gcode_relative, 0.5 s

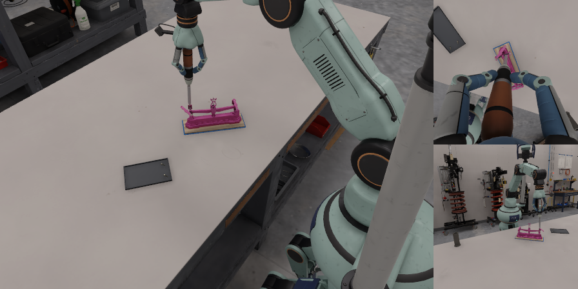R 601 -90 244, 2 3 -100, -9 -100 -3, 22, tips 0 -24 145, 13 8 143, -16 8 144. Base. Camera -19 567 836, 42 -54 -73, -79 -61 -1

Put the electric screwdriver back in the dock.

G91 G1 X4.9 Y-3.9 Z-3.3 A0.7 B1.4 C-36.5 S7.6
M100 (thumb) 0.0 -0.9 0.5
